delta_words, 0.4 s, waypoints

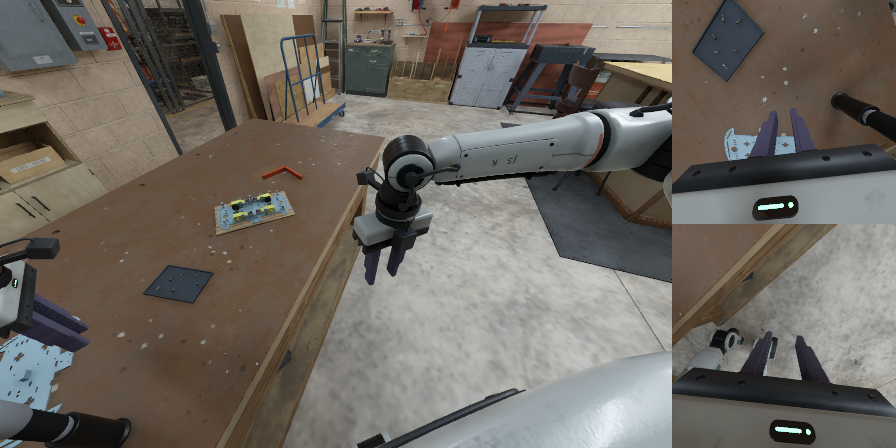R 97 407 281, 0 100 0, 92 0 39, 44. L -481 435 162, 0 100 0, 67 0 -74, 24. Base. Head -18 43. Camera 551, 0 68 73, 100 0 0

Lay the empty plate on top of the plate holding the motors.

R right 0 L left 59 down 13 near 14 ccw 29 B500500500 E500500
